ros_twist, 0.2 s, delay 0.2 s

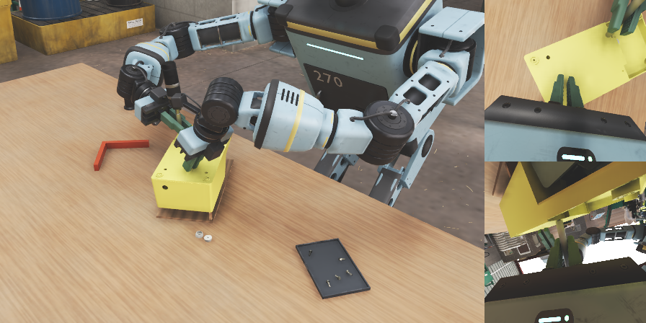R 546 -152 154, -2 96 -29, -100 0 7, 11. L 612 -45 126, 0 -51 -86, -100 0 0, 8. Base. Camera 1160 668 656, -61 -61 -51, -71 70 0

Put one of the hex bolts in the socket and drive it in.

right_twist: {linear: {x: -0.003, y: -0.002, z: 0.000}, angular: {x: 0.00, y: -0.01, z: 0.66}}
right_gripper: {position: 0.000}
left_twist: {linear: {x: 0.000, y: 0.000, z: 0.000}, angular: {x: 0.00, y: 0.00, z: 0.00}}
left_gripper: {position: 0.009}
cmd_vel: {linear: {x: 0.000, y: 0.000}, angular: {z: 0.00}}
